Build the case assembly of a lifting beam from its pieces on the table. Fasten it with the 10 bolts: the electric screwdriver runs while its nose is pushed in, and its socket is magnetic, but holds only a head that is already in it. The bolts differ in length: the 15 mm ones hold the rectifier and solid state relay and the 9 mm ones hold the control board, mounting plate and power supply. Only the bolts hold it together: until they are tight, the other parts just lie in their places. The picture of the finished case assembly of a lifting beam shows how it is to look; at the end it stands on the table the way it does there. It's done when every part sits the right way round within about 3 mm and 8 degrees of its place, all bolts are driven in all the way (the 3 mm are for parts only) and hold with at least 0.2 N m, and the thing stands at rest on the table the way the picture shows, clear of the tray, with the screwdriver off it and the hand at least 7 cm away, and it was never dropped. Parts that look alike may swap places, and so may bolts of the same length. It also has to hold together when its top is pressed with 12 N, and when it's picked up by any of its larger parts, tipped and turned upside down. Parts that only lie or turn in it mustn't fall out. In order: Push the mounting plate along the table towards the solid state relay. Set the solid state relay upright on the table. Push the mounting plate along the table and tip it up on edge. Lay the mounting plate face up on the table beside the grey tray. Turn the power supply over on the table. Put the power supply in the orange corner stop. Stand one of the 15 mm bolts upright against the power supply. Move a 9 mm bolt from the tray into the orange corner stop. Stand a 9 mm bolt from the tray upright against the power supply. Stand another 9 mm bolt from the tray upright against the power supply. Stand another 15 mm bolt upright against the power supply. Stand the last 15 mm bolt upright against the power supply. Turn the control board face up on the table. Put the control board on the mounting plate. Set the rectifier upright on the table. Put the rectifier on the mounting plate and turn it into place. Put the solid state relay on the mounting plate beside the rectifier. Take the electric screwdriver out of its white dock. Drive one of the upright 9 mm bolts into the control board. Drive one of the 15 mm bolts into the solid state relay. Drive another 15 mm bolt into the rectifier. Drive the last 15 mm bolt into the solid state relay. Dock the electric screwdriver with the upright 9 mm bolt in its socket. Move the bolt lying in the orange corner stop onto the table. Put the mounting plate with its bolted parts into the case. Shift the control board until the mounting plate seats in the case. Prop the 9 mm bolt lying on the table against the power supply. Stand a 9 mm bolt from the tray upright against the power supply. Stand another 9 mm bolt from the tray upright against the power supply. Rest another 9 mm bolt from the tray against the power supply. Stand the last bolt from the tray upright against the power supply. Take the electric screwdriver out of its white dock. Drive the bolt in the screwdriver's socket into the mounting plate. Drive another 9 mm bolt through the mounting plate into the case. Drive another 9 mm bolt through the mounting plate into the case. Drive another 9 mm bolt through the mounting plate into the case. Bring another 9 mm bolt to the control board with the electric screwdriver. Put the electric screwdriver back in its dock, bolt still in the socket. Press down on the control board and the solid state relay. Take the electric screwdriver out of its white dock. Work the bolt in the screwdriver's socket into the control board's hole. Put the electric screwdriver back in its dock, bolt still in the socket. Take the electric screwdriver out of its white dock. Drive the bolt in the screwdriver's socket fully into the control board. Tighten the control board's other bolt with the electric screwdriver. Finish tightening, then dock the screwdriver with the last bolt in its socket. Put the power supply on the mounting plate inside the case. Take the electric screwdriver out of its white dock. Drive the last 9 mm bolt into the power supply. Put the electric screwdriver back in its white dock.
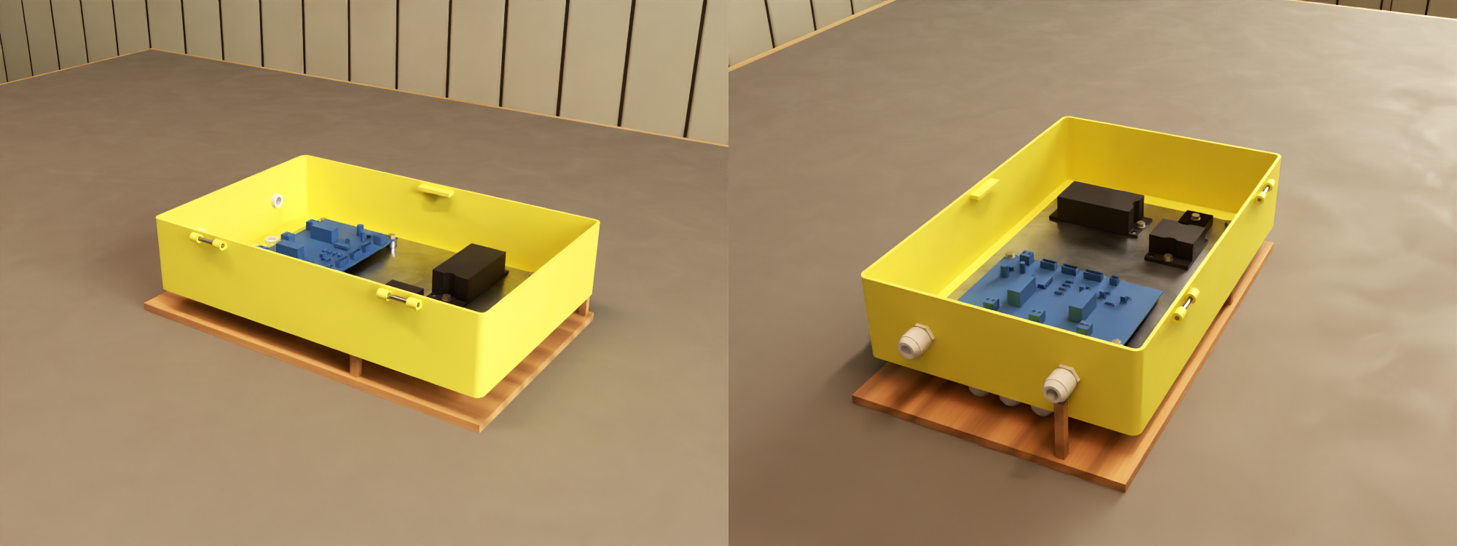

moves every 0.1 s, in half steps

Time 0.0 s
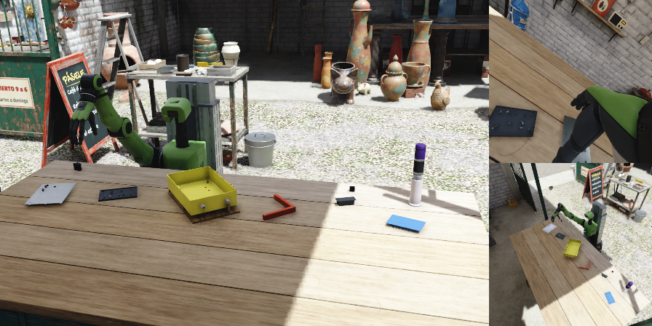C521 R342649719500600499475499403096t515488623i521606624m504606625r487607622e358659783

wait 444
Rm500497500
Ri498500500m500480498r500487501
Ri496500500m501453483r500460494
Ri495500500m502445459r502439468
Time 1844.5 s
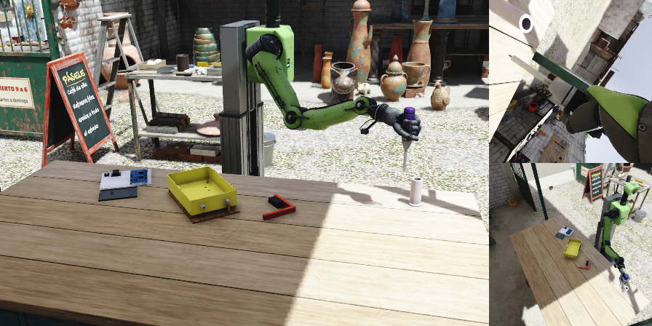C521 R640628640516512402598512518000t536563603i520535571m506534571r491530566e551636722

R477498489500502500500 B500500565
R466498480500504500500r499513487 B500500556
R459498473502506499500i501510488 B500500546
R452498465503508501500 B500500535
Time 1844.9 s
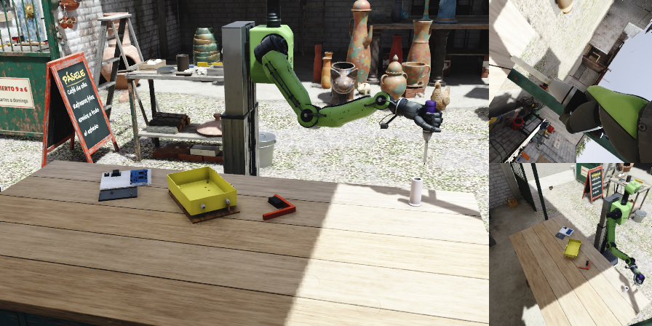C521 R663628658529512405594512531000t536563603i520535571m506534571r491530566e562636725

R447500459503510501500 B500500525
R443498454502510499500 B500500513
R440500453500510500500
R445500458501508502500
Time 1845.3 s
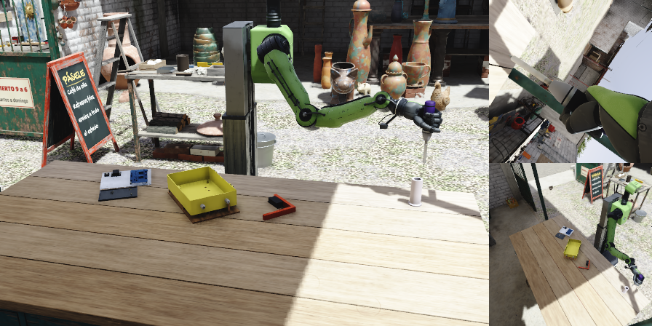C521 R659628655527512404595512528000t536563603i519535571m506534571r491530566e559635721

R459498470501506502500
R478498486503504501500
R492498497
hold
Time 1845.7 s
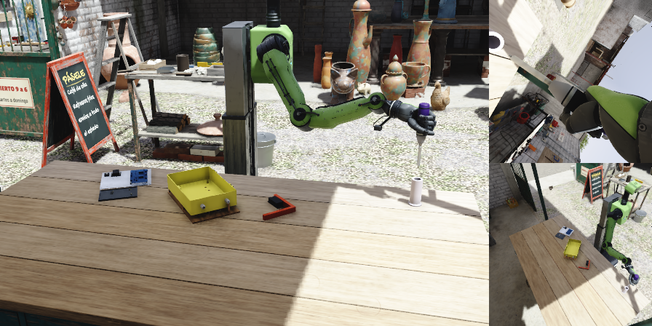C521 R653628650523512404596513525000t536563603i519535571m506534571r491530566e554634717

Ri502510488
hold
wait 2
R499498503
R501502502
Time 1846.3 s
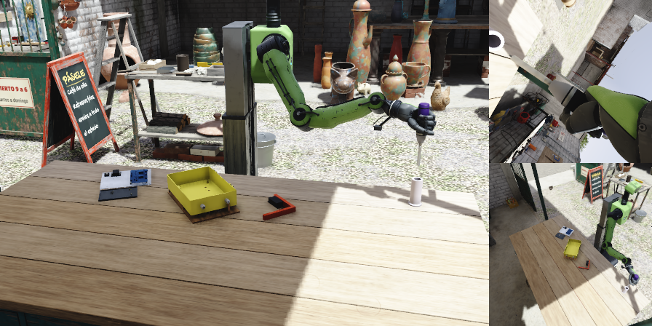C521 R653628649523512403596513525000t536563603i520535571m506534571r491530566e554634717

R504514505
R509526509503496501500
R508528507
R505524506500496500500
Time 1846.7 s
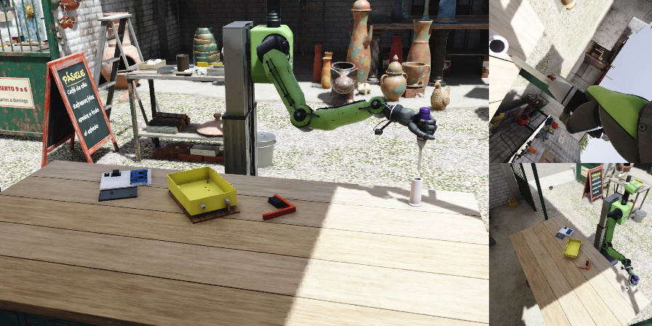C521 R654632650525513404596513526000t536563603i520535571m506534571r491530566e554635718

R501518506
R501516506
hold
hold
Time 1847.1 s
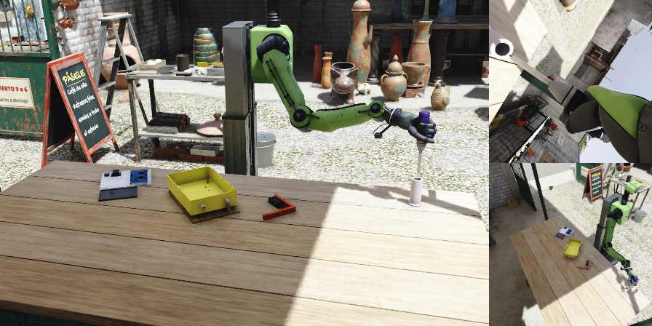C521 R654635650526512404595513527000t536563603i520535571m506534571r491530566e554636719

R501498506502500499500
Rr498513487
Rm499510484
R500500504
hold
Rm500510484
hold
hold
hold
hold
hold
hold
Rm501510484r499513487
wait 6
Ri501510488
hold
hold
hold
Rm500510484
Rr499514488
hold
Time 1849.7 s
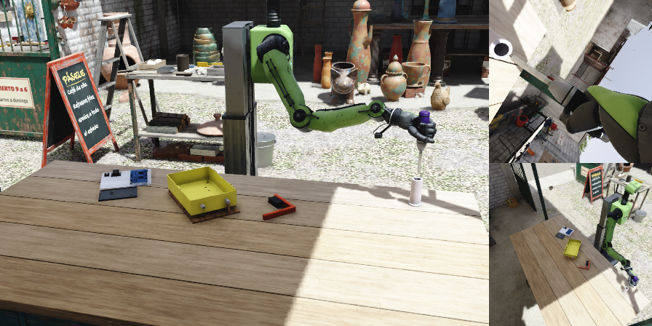C521 R654635650526512404595512528000t536563603i519535571m506534571r491530566e554636719

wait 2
Ri502510488
hold
Rr498513487
hold
R500500504
R501506506501498502500
R501512506
R501520506
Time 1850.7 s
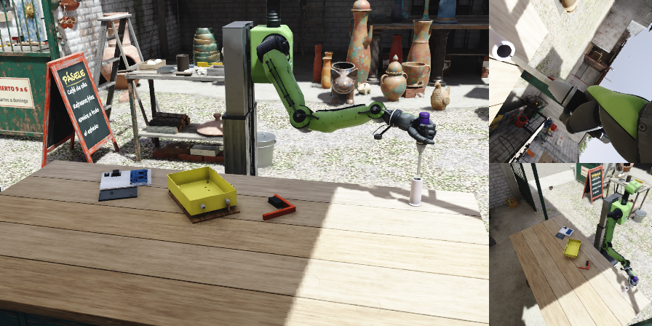C521 R654637650527512404595513528000t536563603i520535571m506534571r491530566e554637719

R502524504502496499500
R503538505
R503550505500494500500
R501556506501494502500
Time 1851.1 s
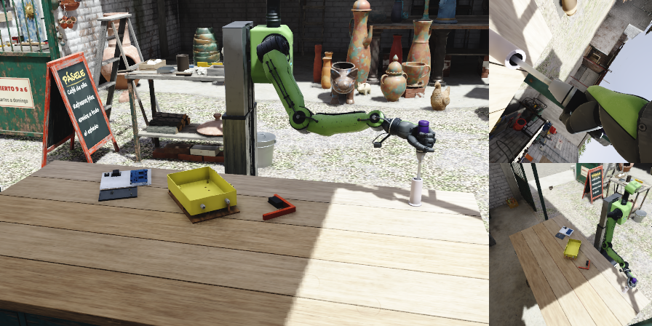C521 R655645650530512405594513531000t536563603i520535571m506534571r491530566e553638721

R500556504501494502500
R501552506
R501550506503496501500
R501542506502496499500
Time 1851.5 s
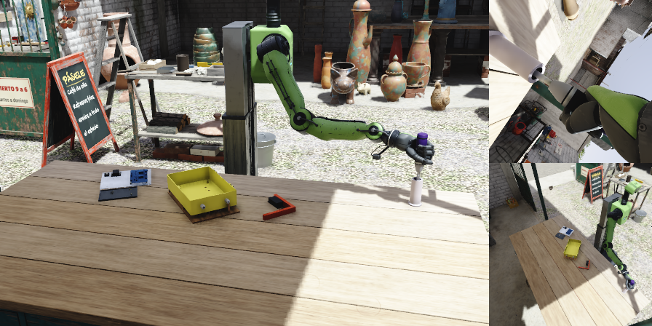C521 R655655650532512406593513533000t536563603i520535571m506534571r491530566e554640723

R501536506
R501530506m499510485
R500522504503498501500
R500516504
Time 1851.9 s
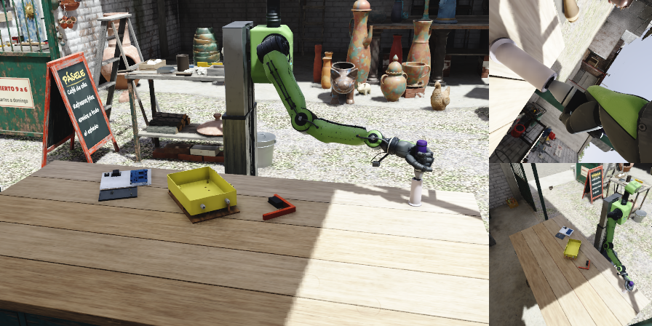C521 R656662650534512407593513535000t536563603i520535571m505535571r491530566e556640724

R500512504r499513487
R498510505m500510484
R498506505
hold
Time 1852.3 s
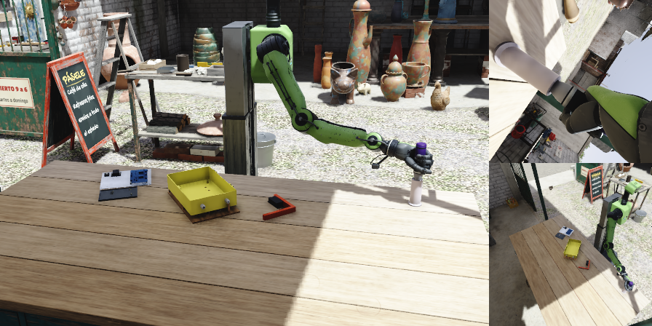C521 R656664651534512407593513535000t536563603i520535571m505534571r491530566e556641725

hold
hold
R501500502m501510484
hold
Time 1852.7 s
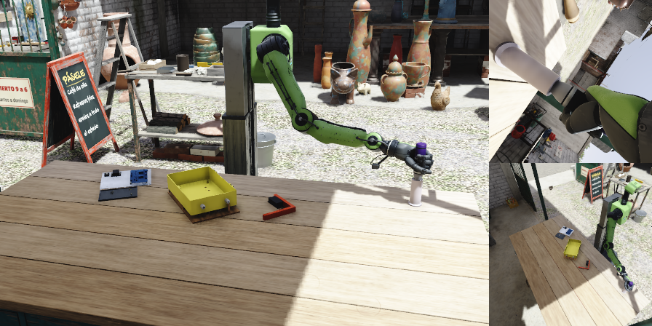C521 R656664651534512407593513535000t536563603i520535571m505534571r491530566e556641725

hold
hold
R501500502500500500500i501504495m500501497r499503496
Rt499496505i500501504m500502500r499503497
Rt498478517i501507531m500505518r499503509
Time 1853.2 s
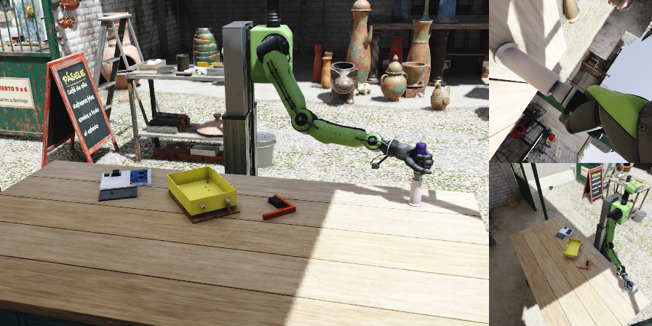C521 R656664651534512407593513535000t536560606i519535574m506535574r491530568e556641725

R500500500500500500500t490455523i502534552m499532545r498518538
Rt484442516i504567546m499562549r496554553
Rt487450504i501559521m499557532r497566542
Rt488467497i499536500m500537509r499557515
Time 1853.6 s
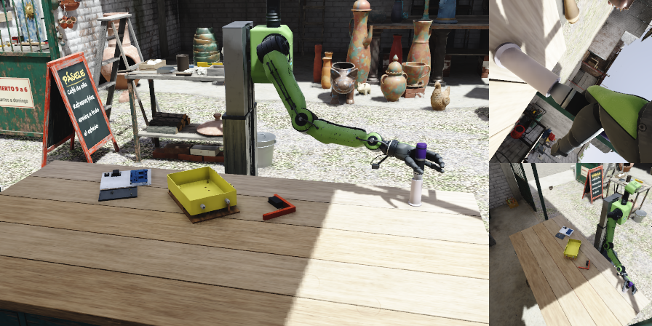C521 R656664651534512407593513536082t522499626i522597626m504593626r487587624e556641725

Rt492484496i498512497m500518499
Ri499506498m500510499r500512498
hold
hold
R499500503
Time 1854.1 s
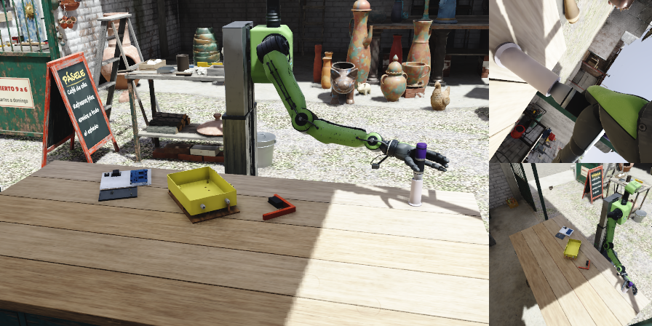C521 R656664651534512407593513535096t515488623i521606624m504606625r487606622e556641725

R498498510500498500500
R496494520500496500500
R493490532500496500500
R488484545500494500500
